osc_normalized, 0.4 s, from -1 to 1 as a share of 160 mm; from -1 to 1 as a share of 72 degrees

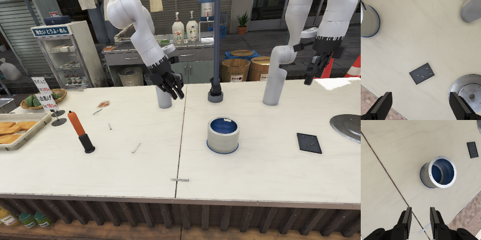R 434 -197 271, -6 40 -91, 51 80 31, 30. L 383 318 290, 0 0 -100, -68 73 0, 85. Camera 1041 -112 574, -81 -11 -58, -8 99 -8

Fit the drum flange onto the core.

[-0.005, -0.066, -0.071, 0.074, 0.051, -0.082, 0.31, -0.110, 0.501, -0.241, 0.001, -0.001, 0.435, -1.00]
